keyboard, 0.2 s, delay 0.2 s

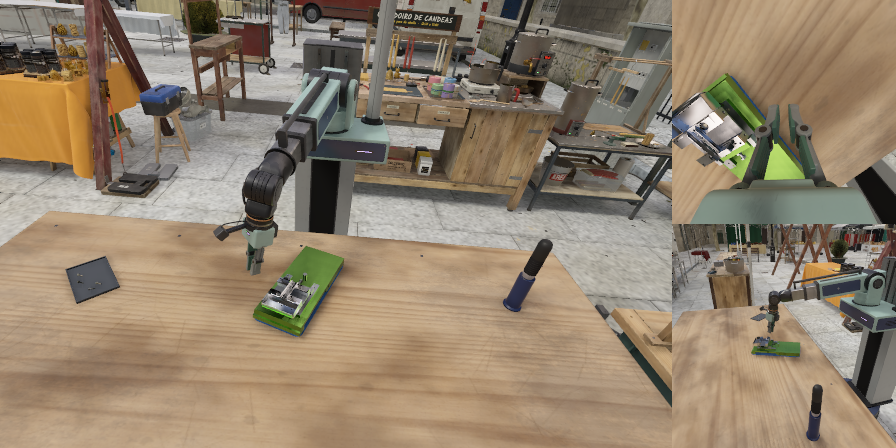R -168 607 657, -14 98 -10, -60 -1 80, 11. Base. Camera 686, 4 57 82, 100 -8 0

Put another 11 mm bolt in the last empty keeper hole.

B -1 -48 0.1
